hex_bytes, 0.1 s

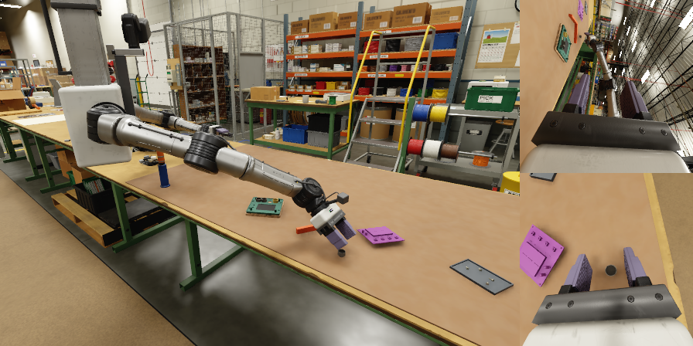R 238 474 713, 59 64 -48, -63 0 -77, 53. L -183 320 1389, 65 0 -76, -1 -100 0, 50. Base. Camera 537, -1 35 94, 100 2 0

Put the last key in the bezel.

7A980584080080080083F80080080080080080076E800800800
